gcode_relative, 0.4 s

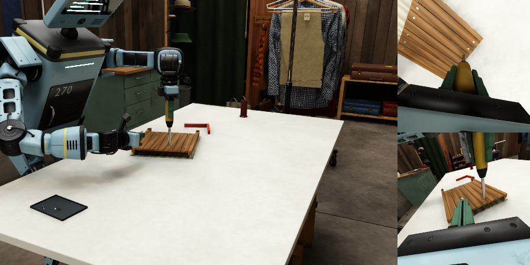R 505 -49 873, -3 99 -16, 100 3 0, 2. L 572 60 944, 0 0 -100, 70 -71 0, 34. Base. Camera 1361 -1259 1328, -43 86 -29, 89 45 2

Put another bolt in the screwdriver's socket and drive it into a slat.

T1 G91 G1 X0.0 Y0.0 Z0.0 A0.0 B0.0 C0.0 S0.4
T2 G91 G1 X-13.4 Y-18.1 Z33.0 A0.0 B0.0 C-0.7 S24.5
